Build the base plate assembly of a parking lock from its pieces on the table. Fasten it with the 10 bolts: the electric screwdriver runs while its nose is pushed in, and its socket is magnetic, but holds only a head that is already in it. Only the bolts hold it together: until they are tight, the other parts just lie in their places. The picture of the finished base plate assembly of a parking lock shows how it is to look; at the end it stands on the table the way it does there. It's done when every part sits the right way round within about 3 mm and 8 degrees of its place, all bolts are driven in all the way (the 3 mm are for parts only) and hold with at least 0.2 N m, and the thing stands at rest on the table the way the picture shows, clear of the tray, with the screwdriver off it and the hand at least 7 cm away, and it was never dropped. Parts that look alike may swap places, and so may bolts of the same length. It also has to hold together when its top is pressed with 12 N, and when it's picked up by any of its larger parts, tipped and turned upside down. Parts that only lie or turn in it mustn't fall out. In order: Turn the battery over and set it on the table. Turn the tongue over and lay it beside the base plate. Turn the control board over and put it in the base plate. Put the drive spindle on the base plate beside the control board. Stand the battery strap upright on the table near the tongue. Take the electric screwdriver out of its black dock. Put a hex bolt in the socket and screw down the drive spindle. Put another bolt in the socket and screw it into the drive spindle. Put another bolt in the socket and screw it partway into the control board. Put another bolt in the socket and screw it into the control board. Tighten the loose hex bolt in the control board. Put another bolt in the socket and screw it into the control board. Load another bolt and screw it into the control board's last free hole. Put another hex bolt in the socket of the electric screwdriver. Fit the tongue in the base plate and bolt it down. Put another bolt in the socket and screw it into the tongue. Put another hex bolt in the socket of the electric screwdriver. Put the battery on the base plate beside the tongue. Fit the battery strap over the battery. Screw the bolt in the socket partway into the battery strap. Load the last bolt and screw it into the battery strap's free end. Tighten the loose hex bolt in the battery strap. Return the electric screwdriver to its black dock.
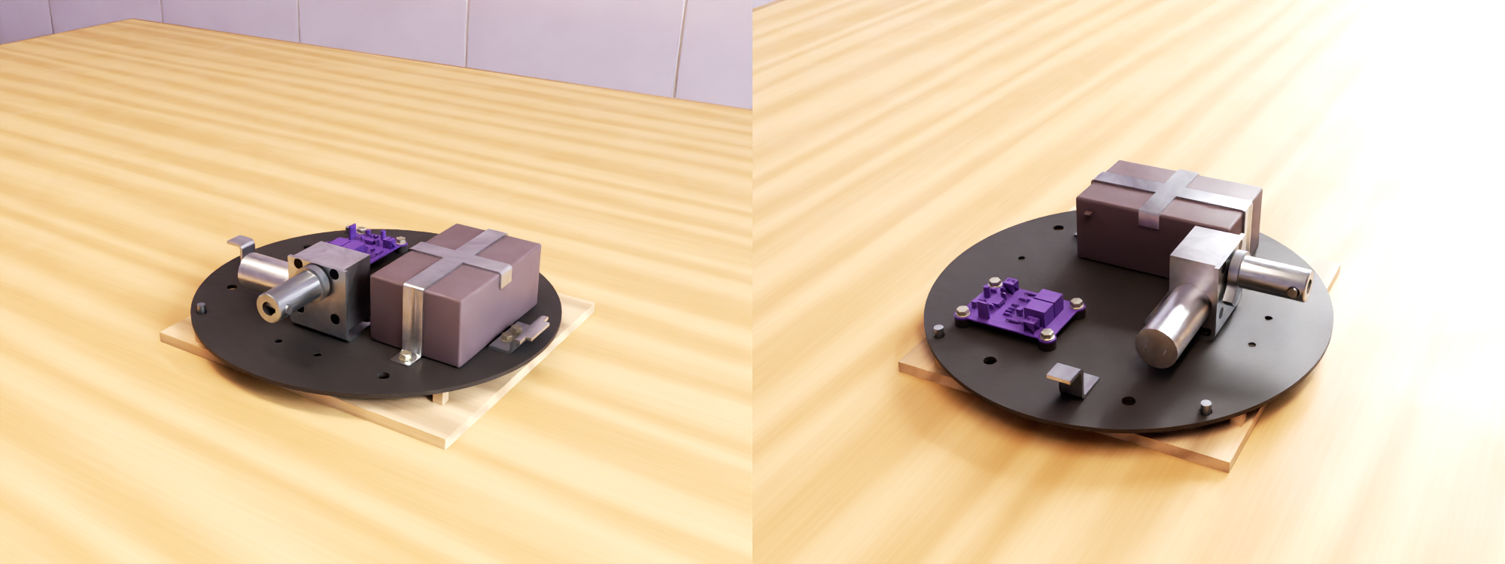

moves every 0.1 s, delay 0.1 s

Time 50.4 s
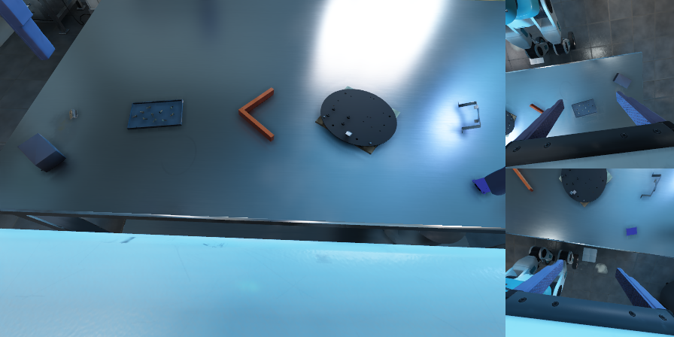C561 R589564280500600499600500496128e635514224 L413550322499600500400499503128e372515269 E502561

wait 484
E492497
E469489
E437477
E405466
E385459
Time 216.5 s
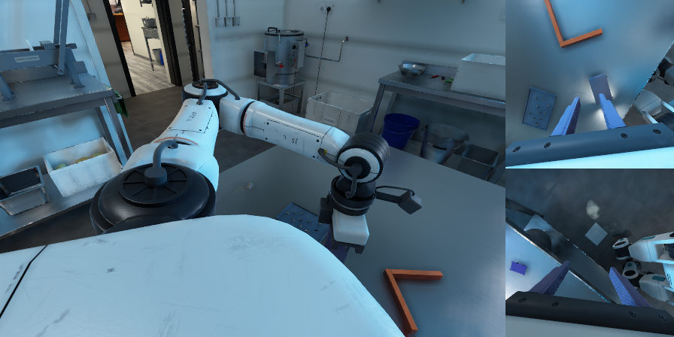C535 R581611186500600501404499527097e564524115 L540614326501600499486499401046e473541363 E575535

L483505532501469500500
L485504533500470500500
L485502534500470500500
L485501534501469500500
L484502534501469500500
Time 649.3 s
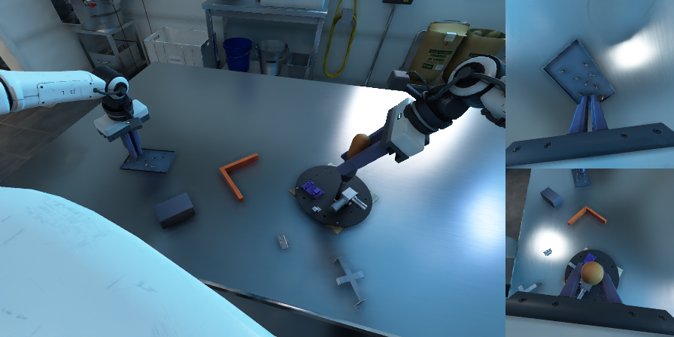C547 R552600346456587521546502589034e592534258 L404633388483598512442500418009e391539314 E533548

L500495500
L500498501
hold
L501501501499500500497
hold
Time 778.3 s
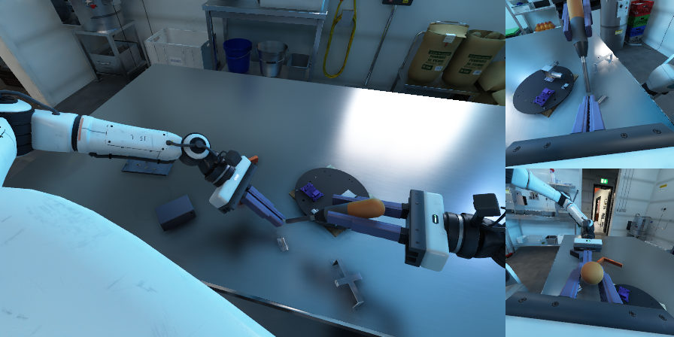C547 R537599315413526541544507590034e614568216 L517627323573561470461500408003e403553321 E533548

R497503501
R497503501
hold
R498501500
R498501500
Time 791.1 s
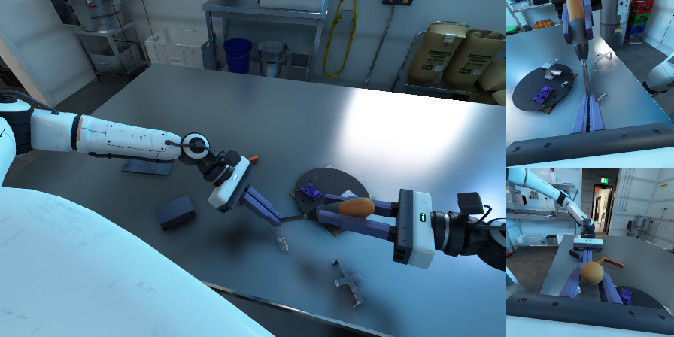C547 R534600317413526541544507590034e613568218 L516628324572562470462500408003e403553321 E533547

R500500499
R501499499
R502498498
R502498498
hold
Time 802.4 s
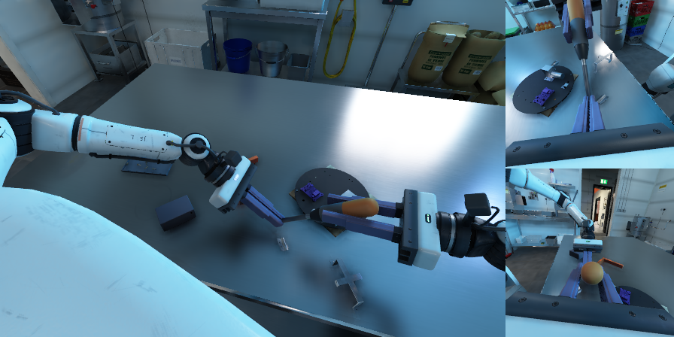C547 R535599316413526541544507589034e614568217 L517627323573562470462500408003e403553321 E533547

hold
L499500500500500500497
L499500500500500500497
hold
R503497499 L499500501
R506493498 L498499502500500500497
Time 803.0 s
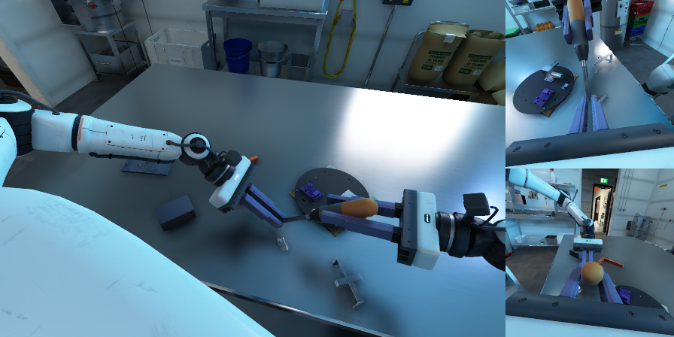C547 R535599316413527541544507589034e614568217 L517627323573561470461500408012e403553321 E533547

R509487498500500499500 L494496503500500500497
R509483500499500498500 L489493505500500500505
R507482509497502495500 L484489506500500501500
R503483519494503492500 L480488508500500503500
R499486531491505487500 L474489512501499507500
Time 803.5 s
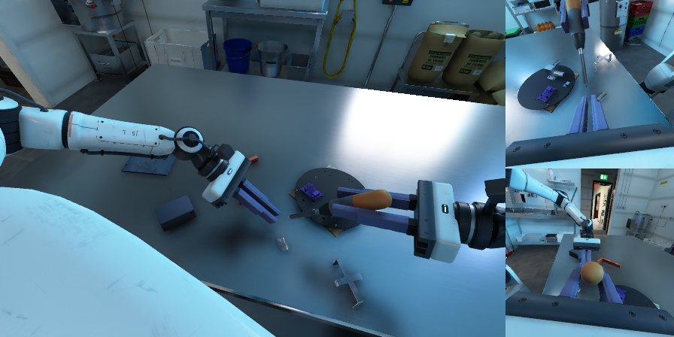C547 R539593317414531542546507589034e617562217 L513624325573562470462500408011e400551319 E533547

R497489541489507484500 L468492516501499510500
R497490546489509482500 L461495520501499513500
R498491547488510481500 L456498523501499515500
R498490547488510481500 L454501524502498516500
R498490547489510481500 L454502524503498517500
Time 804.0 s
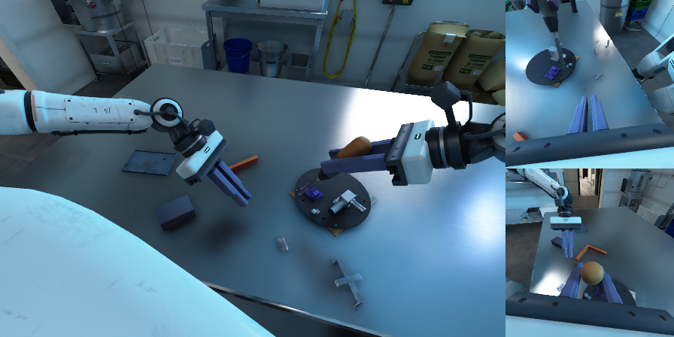C547 R537587339435563541559509580034e609536242 L493620335559576472464494407010e393543315 E533548

R499494542491510482500 L453502524503498517500
R500500536493509485500 L453501524503498517500
R500508525496506490500 L453500525503498517500
R499516514498504494500 L453500527503497517500
R500521505499502497500 L453500526504497517500
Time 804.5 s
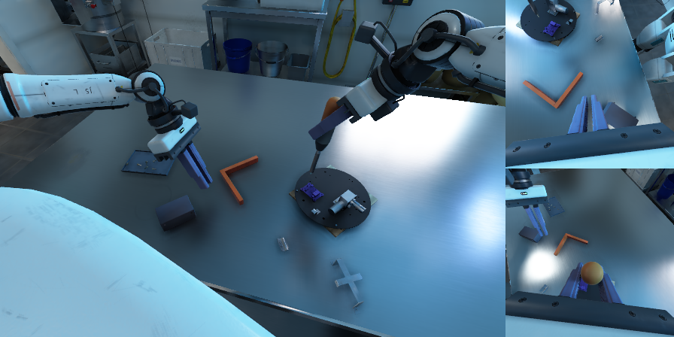C547 R537587360465586537573501568034e580523264 L464621350530593480472488405010e390540313 E533548

R500519500 L452499525504498516500
R500514499 L451499525504498516500
R501508499 L450499524505497516500
L450499523505497516500e501496501
R500500499 L450498523505497517500
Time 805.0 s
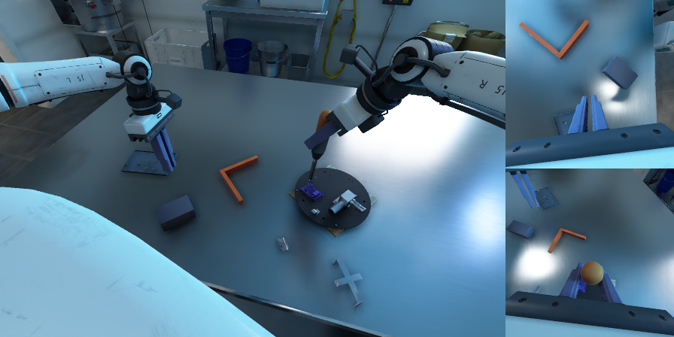C547 R536595361466587536574500568034e579526265 L439621363505599487481488403010e390539313 E533547

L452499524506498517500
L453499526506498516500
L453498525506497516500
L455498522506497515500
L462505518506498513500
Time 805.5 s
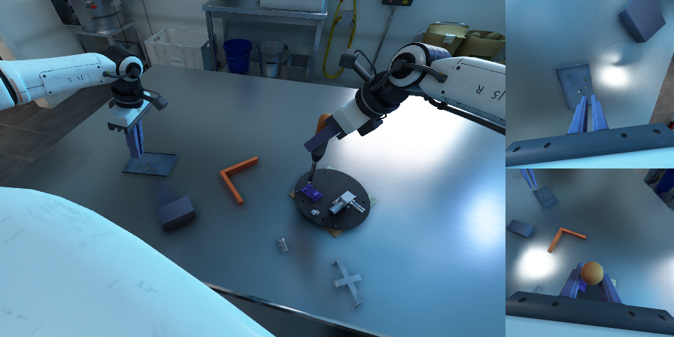C547 R536596361466587536574500568034e579527265 L411621377475597497489494401010e392540314 E533548

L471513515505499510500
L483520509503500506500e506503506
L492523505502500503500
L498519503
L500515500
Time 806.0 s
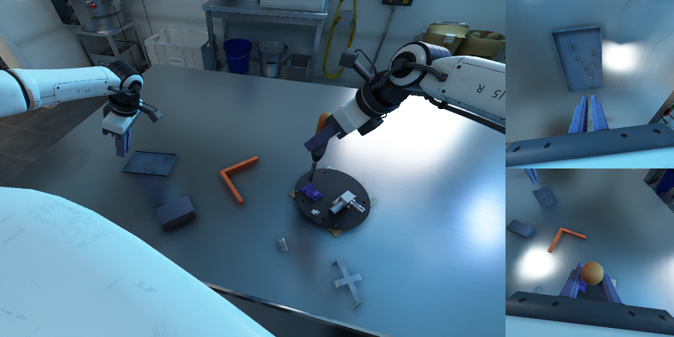C547 R536596361466587536574500568034e579527265 L397630384460591502493499400010e395542317 E533548

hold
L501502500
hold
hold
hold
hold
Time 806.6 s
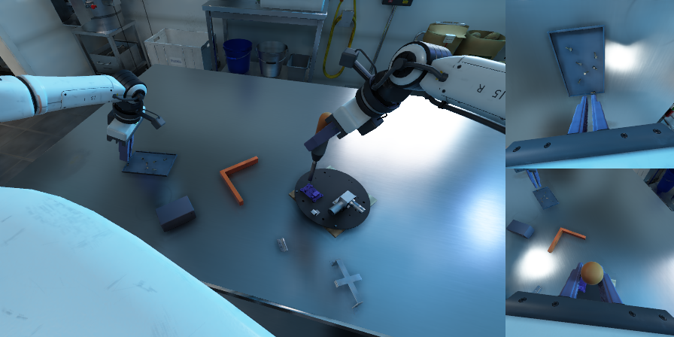C547 R536596361466587536574500568034e579527265 L398633384460591503492499400010e396543318 E533547

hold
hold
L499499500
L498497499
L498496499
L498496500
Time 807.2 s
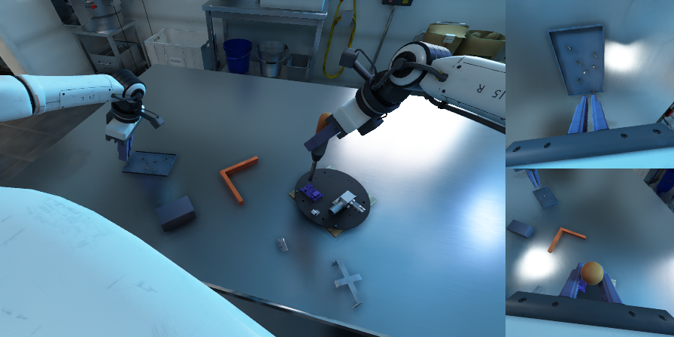C547 R536596361466587536574500568034e579527265 L397632384460591503492499400010e395543317 E533548

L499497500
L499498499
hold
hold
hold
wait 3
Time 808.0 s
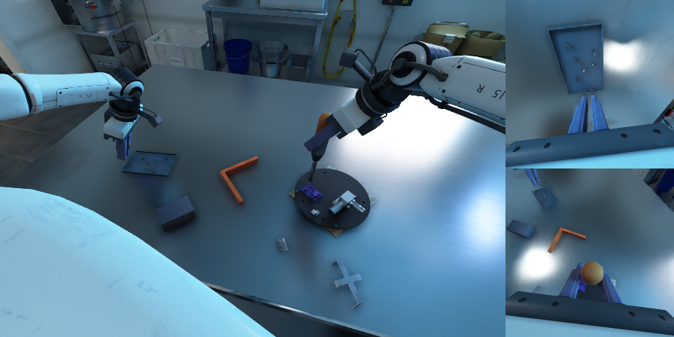C547 R536596361466587536574500568034e579527265 L396631383460591503492500400010e395542317 E533548

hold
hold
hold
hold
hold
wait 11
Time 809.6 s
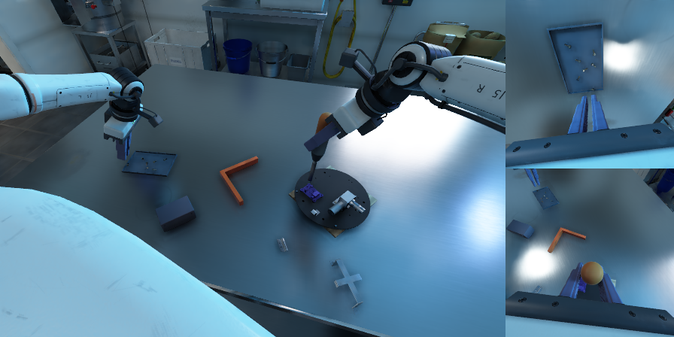C547 R536596361466587536574500568034e579527265 L396631383460591503492499400010e395542317 E533548

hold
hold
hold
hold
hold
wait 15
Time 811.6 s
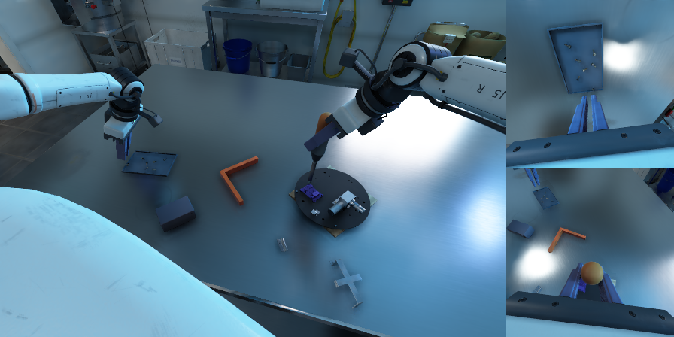C547 R536596361466587536574500568034e579527265 L396631383460591503492499400010e395542317 E533548

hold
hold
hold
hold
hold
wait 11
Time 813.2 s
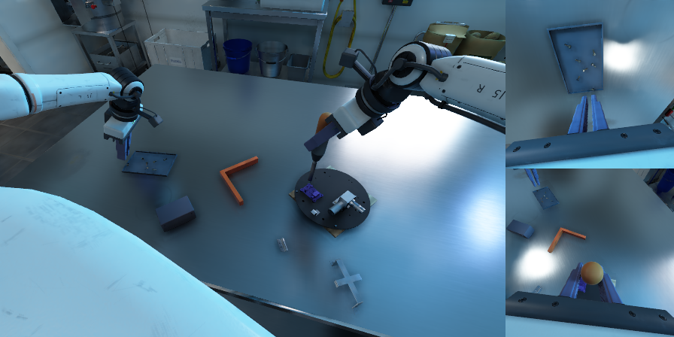C547 R536596361466587536574500568034e579527265 L396631383460591503492499400010e395542317 E533548

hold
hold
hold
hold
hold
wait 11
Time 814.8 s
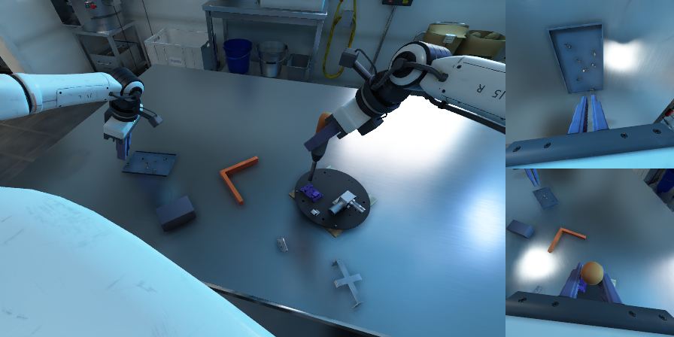C547 R536596361466587536574500568034e579527265 L396631383460591503492499400010e395542317 E533548

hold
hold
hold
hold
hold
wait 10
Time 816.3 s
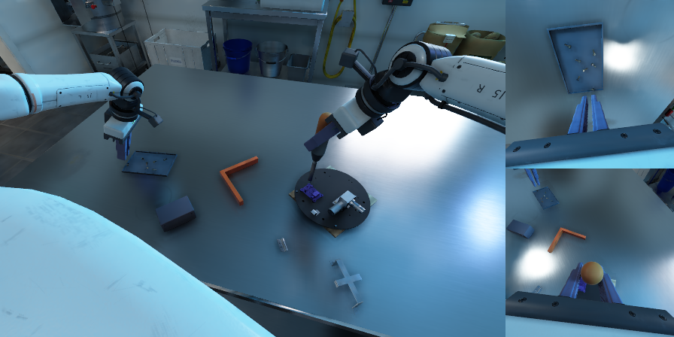C547 R536596361466587536574500568034e579527265 L396631383460591503492499400010e395542317 E533548

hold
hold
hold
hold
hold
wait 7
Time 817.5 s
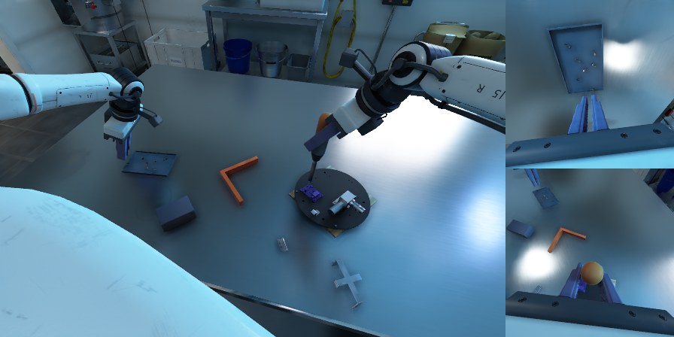C547 R536596361466587536574500568034e579527265 L396631383460591503492499400010e395542317 E533548

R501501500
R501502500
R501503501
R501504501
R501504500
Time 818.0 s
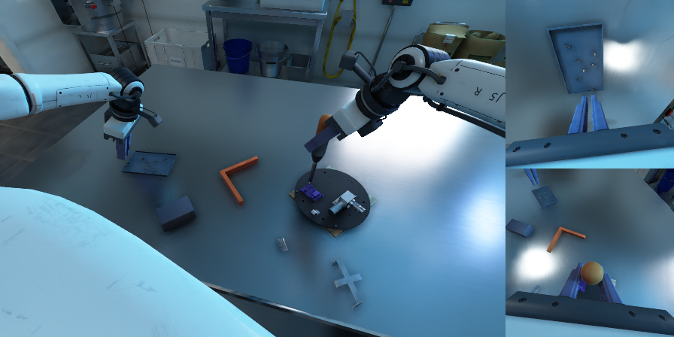C547 R537598361466587536574500568034e579528265 L396631383460591503492499400010e395542317 E533547

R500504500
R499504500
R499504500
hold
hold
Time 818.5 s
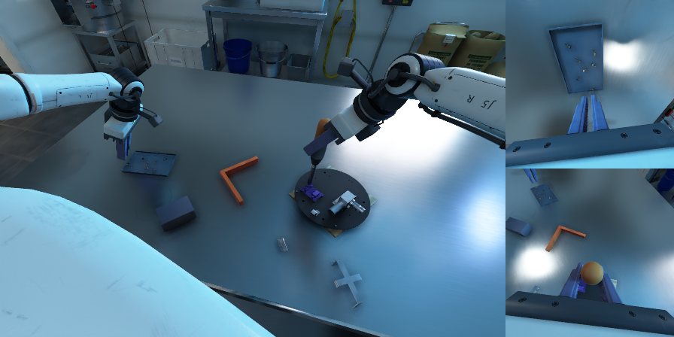C547 R537600361466587536574500568034e579530265 L396631383460591503492499400010e395542317 E533547

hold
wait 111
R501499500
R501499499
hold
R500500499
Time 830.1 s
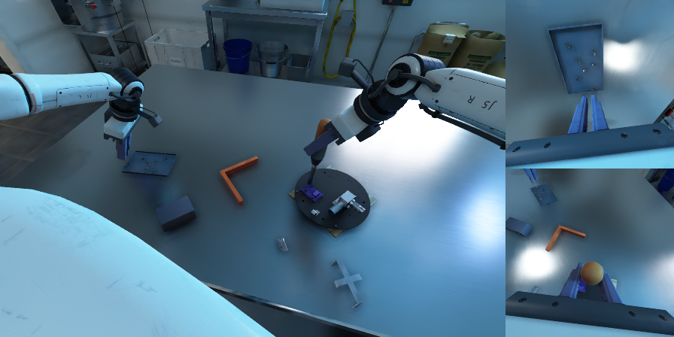C547 R537600361466587536574500568034e579530265 L396631383460591503492499400010e395542317 E533548

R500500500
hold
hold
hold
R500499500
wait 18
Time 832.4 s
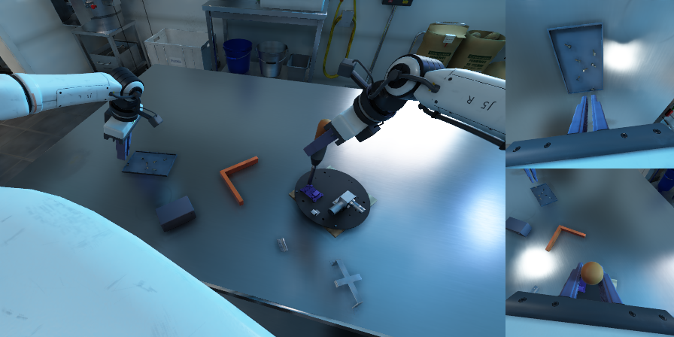C547 R537601361466587536574501568034e579530265 L396631383460591503492499400010e395542317 E533548

hold
hold
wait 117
L500498500
L501494500
L501488500
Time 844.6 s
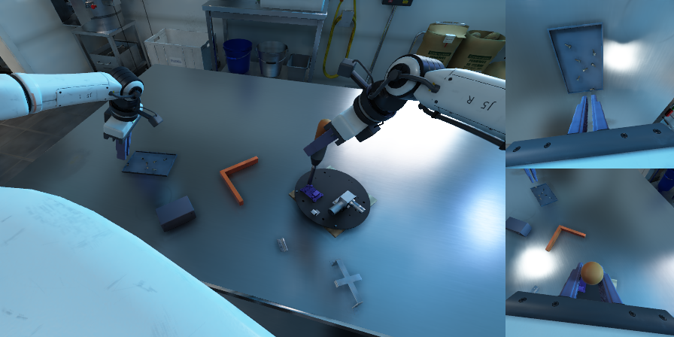C547 R537601361466587536574501568034e579530265 L397630383460591503492499400010e395542317 E533547

L501483500
L501484500
L501488500
L500493499
hold
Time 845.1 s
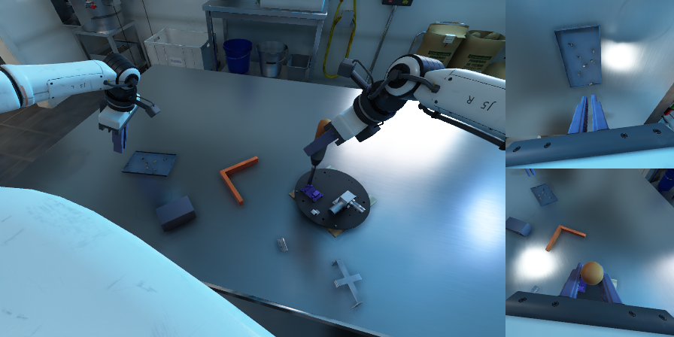C547 R537601361466587536574501568034e579530265 L397623383460592503492500400010e393540316 E533548

L499499500
hold
L500500500
hold
hold
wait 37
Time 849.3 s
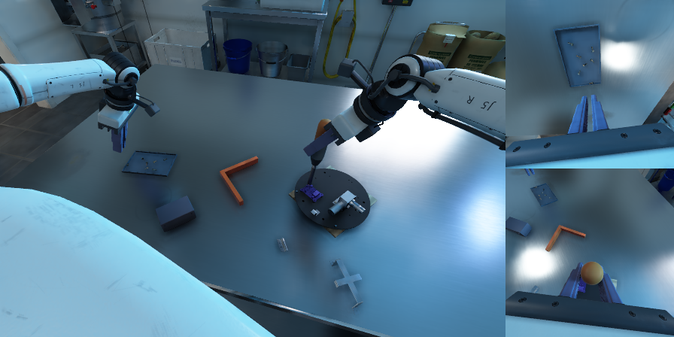C547 R537601361466587536574501568034e579530265 L397622383460591503492499400010e393540316 E533548

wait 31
L500500500500499500500
L501500499501496499500
L503501499502491498500
L505503499504484496500
L507504498505479494500
L509505497506474494500
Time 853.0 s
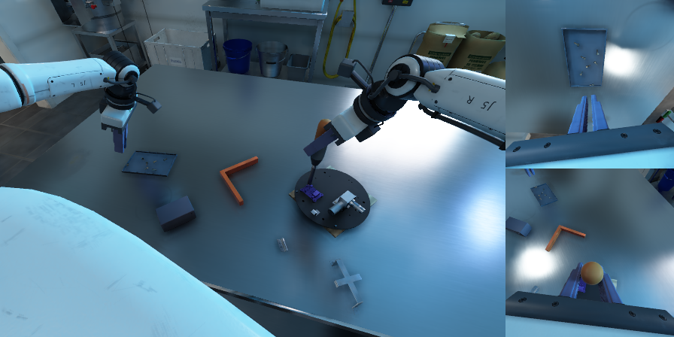C547 R537601361466587536574501568034e579530265 L398623383463593500507503400010e394540316 E533547

L510506496506471494500
L510505496505470493500
L509504497505470494500
L509504498504470495500
L510505498503470495500
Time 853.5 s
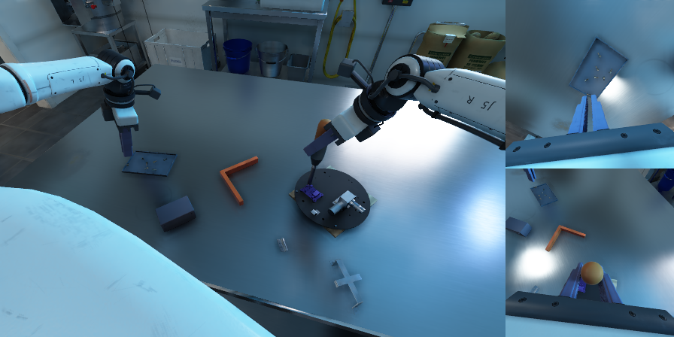C547 R537601361466587536574501568034e579530265 L403626382476597493559509420010e395542317 E533548

L510505497502469495500
L510505497501469496500
L510505497500470496500
L510504497499470497500
L509504498498470497500
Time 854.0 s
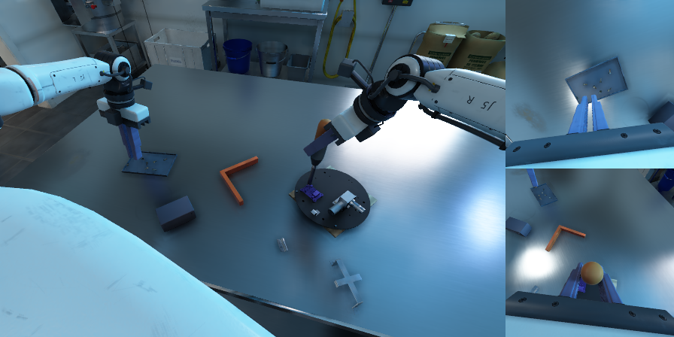C547 R537601361466587536574501568034e579530265 L408629381491599486594504467010e397543319 E533547

L509505498497471497500
L507507498498476498500
L505508499498483499500
L503507500499490500500e505500504
L502506500500496500500
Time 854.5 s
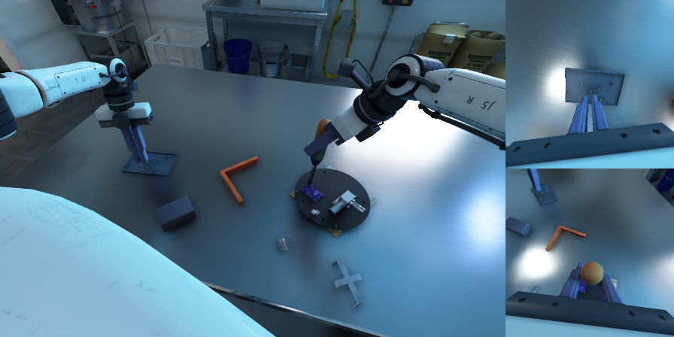C547 R537601361466587536574500568034e579530265 L412632380504598480599499516010e400546321 E533548

L501503500500499500500
hold
hold
R500499500
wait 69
R500500500 L500501499
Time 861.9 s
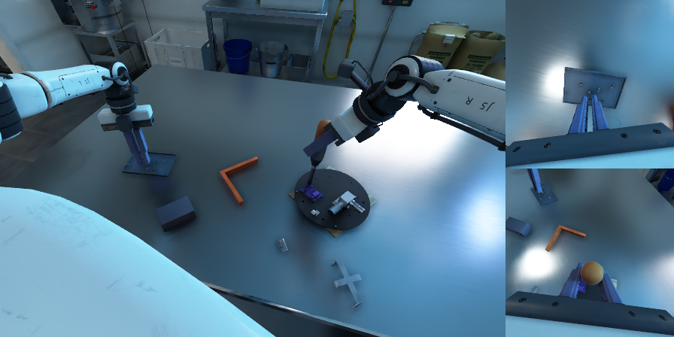C547 R537601361466587536574501568034e579530265 L413634380504598480598500519010e401546321 E533547

R501502499 L500504500
R501504499 L501506500
R500506500 L501508500
R500506500 L500508501
L500506501
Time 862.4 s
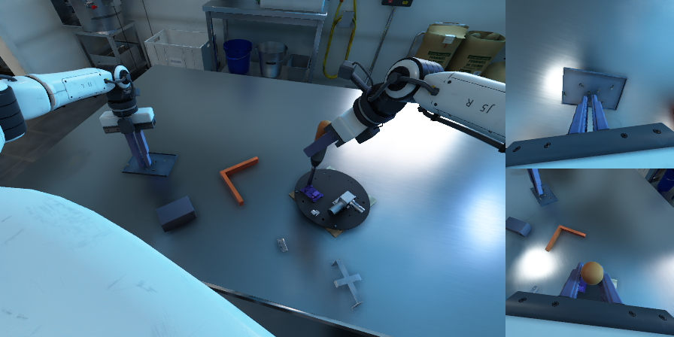C547 R537602361466587537574501567034e579530265 L413637380504598480598500519010e402547322 E533547

L501504501
hold
L500501500
L500501500500500500497
hold
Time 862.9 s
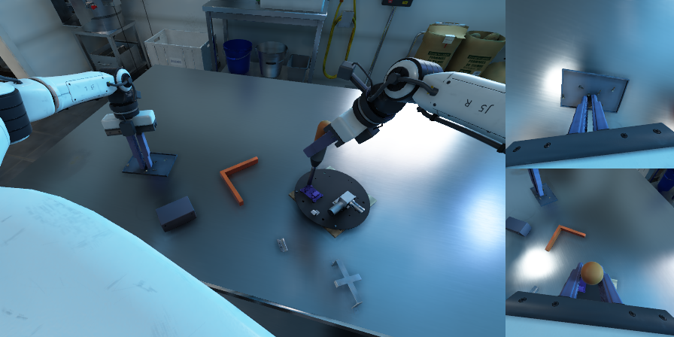C547 R537602361466587537574500567034e579531265 L413638380504598480598500519010e403548322 E533548

hold
L500501500500500500509
L499501500500500500497
hold
hold
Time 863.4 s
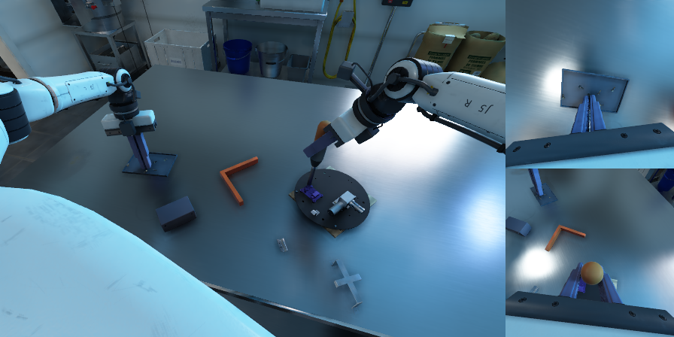C547 R537602361466587537574500568034e579531265 L413638380504598481598499519004e402548322 E533548

L500501500500500500497
L500501500500500500497
hold
hold
L500501501499500500509
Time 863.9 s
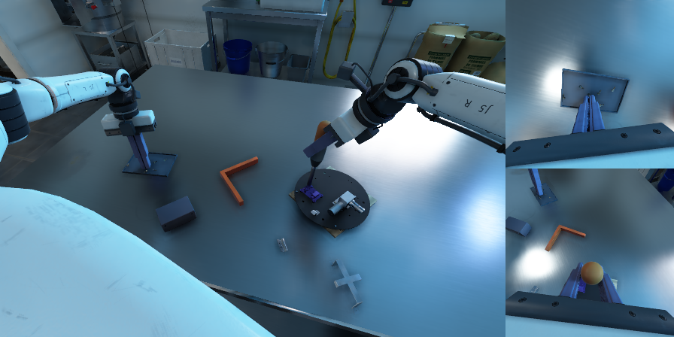C547 R537602361466587537574500568034e579531265 L413638380504598481598499519002e402548322 E533548

hold
R500501500
R500498499
R500494500
R500489500 L501500500501500500509
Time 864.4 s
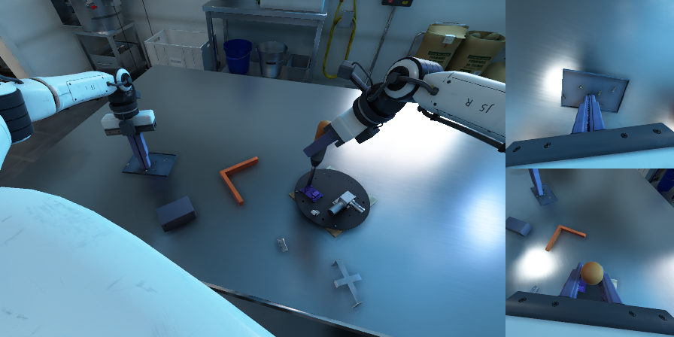C547 R537601361466587537574500568034e579530265 L413638380504598480598500520002e403548322 E533547

R500487501 L501496500501500500509
R500490500 L500491499500500500509
L500487499500500500509
L500487499
R500499500 L500492500500500500509
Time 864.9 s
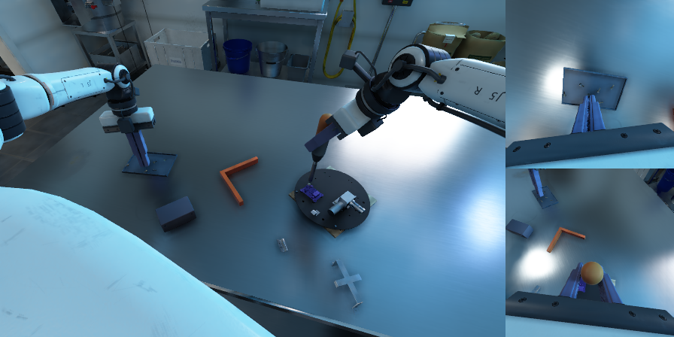C547 R537597361466587536574500568034e579528265 L413635380504598480598500520003e401546321 E533548

hold
L500500500
hold
hold
hold
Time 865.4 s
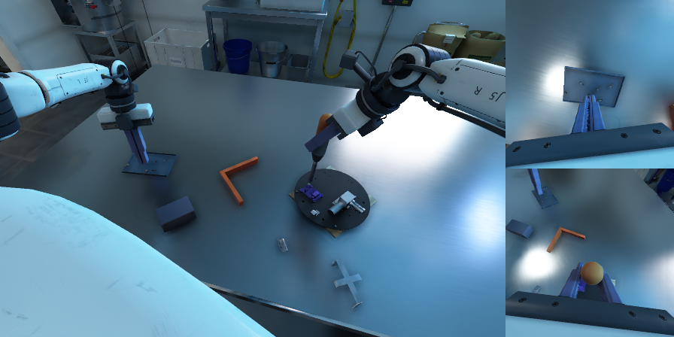C547 R537597361466587536574500568034e579528265 L413633380504598480598500520003e400546321 E533548

hold
hold
hold
hold
hold
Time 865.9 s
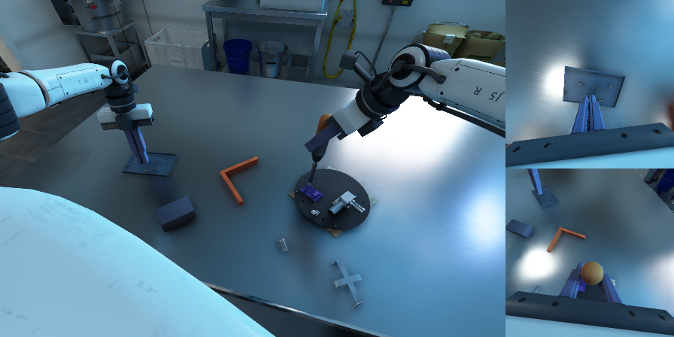C547 R537597361466587536574500568034e579528265 L413633380504598480598500520003e400546321 E533547

hold
hold
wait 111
R500497500 L500497500
R499494499 L500494500
R499490499 L502489499500501499500
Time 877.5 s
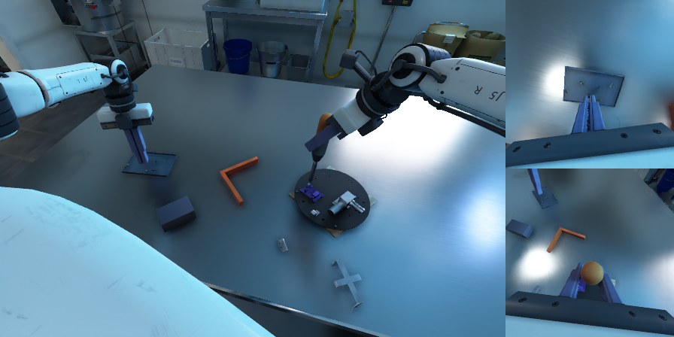C547 R537597361466587536574500568034e579528265 L413632380504598480598500520003e400545321 E533548

R501487500 L504484497500502498500
R501484500 L511484493499507496500
R499481499 L520487488499512492500
R499483496501500501500 L529492483500518488500
R500486491502498504500 L538496478501522486500
